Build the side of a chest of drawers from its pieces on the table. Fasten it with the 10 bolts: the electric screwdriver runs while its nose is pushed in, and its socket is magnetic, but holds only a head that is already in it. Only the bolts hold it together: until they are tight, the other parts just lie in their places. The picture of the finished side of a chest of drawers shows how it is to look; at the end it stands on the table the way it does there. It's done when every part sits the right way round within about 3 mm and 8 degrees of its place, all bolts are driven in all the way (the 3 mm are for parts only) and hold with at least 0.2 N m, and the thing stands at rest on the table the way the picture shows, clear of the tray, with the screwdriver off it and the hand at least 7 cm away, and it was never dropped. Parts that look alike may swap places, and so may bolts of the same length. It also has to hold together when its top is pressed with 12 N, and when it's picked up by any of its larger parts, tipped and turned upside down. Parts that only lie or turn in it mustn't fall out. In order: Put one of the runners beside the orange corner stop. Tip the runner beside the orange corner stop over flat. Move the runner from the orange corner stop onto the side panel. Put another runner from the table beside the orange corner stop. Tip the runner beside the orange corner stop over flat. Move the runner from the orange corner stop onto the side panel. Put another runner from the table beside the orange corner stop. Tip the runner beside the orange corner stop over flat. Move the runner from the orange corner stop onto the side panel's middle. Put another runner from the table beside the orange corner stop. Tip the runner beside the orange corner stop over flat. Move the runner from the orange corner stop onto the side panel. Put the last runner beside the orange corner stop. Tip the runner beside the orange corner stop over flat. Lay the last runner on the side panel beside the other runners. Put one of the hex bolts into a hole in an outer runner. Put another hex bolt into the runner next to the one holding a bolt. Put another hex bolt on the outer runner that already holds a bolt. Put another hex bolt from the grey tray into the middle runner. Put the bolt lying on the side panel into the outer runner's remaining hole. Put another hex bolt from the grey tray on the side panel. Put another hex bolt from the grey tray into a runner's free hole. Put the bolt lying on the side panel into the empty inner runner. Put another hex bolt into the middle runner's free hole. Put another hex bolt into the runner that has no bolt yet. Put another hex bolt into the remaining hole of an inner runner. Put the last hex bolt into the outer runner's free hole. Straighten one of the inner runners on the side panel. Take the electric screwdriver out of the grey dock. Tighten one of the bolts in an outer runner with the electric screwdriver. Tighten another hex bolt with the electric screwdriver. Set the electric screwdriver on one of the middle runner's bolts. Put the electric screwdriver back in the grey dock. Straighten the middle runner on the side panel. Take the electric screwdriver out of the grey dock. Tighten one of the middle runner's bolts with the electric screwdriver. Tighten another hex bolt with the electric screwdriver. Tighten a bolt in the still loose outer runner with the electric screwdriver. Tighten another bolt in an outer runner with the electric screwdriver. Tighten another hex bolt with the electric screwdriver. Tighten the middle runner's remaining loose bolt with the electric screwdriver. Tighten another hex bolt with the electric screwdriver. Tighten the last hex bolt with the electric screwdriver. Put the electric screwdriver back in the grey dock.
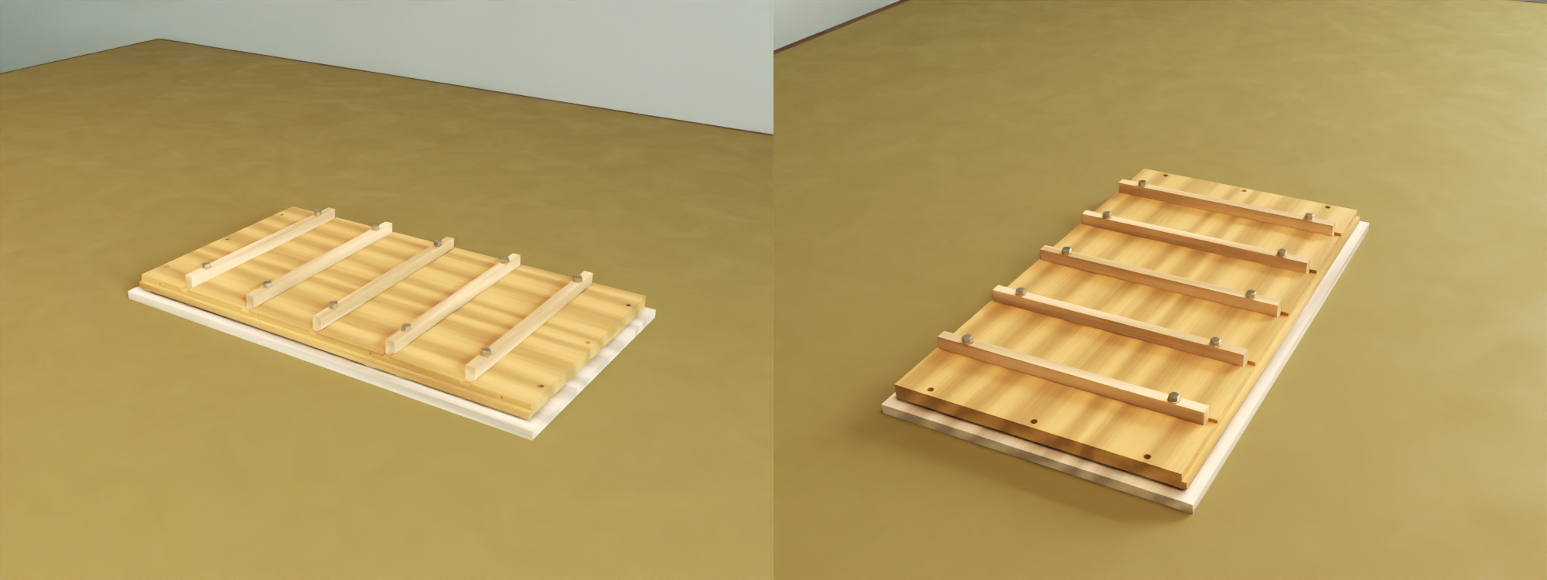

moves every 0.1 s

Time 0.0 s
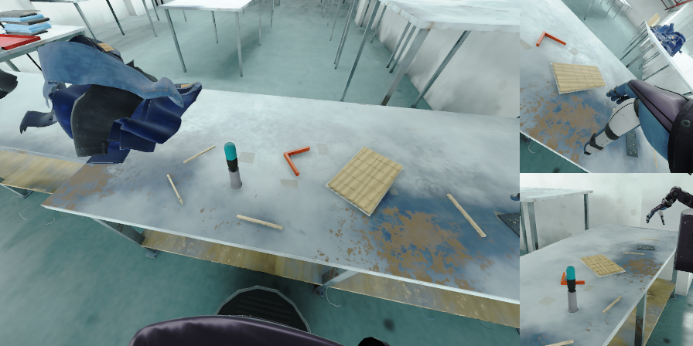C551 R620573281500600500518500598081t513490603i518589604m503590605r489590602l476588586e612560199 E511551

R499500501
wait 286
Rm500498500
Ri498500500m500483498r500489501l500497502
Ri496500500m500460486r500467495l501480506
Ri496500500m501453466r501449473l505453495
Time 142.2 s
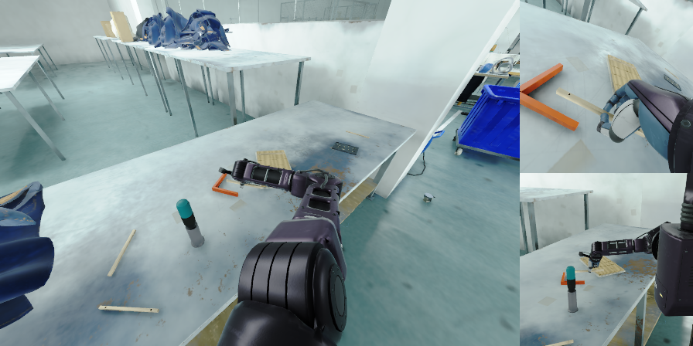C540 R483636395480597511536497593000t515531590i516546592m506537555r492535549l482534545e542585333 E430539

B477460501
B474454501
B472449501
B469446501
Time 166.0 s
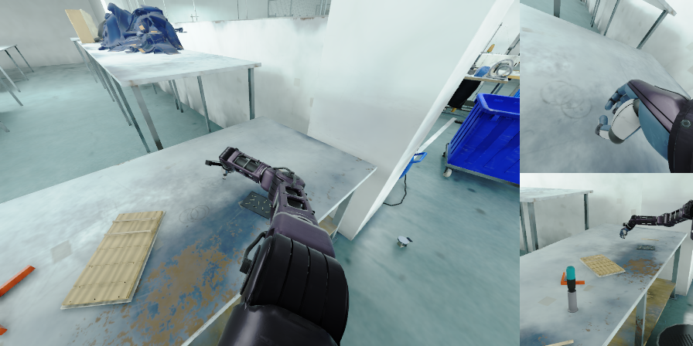C540 R459637409478597498496501600005t515527591i515552591m506537562r492534555l482533550e518589337 E430539

B486476500
B490483500
B495490500
hold
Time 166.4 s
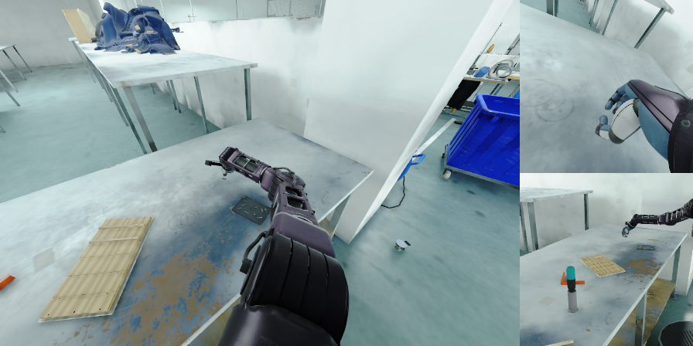C540 R459636409478597499496501600005t515527591i515552591m506537562r492534555l482533550e518589337 E430539

hold
hold
hold
hold
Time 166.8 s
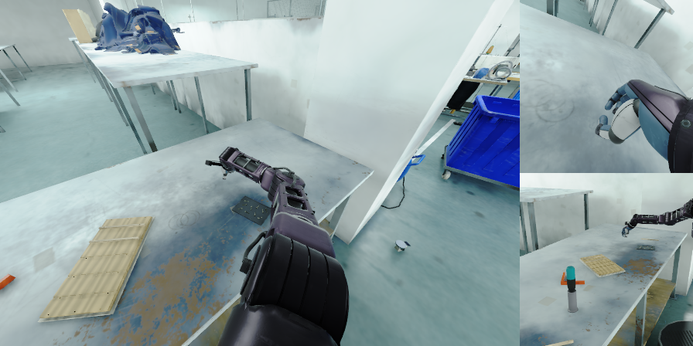C540 R460636409478598499496500600005t515527591i515552591m506537562r492534555l482533550e519589337 E430539

hold
hold
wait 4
R502499499500501500500t500498500i500503500
R510499500500503500500
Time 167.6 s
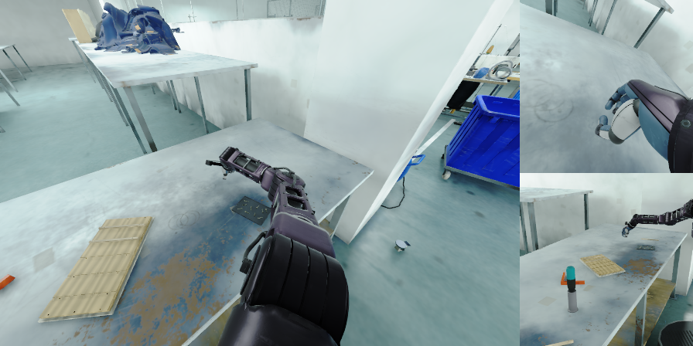C540 R460636409478597499497501600007t515526591i515553591m506537562r492534555l482533550e519589337 E430539

R520500501500506500500i500502500
R528500503500509500500
R535500504500511500500
R540501504500513500500
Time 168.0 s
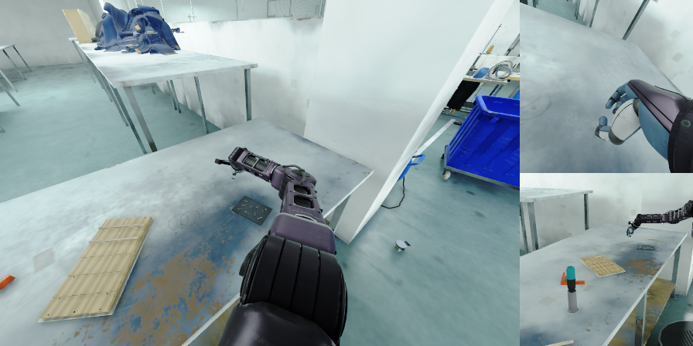C540 R473637411477597502510501599008t515525591i515554591m506537562r492534555l482533550e526587337 E430539

R544501504500514500500
R547500505500515499500
R547499505500515499500
R547500504500515499500
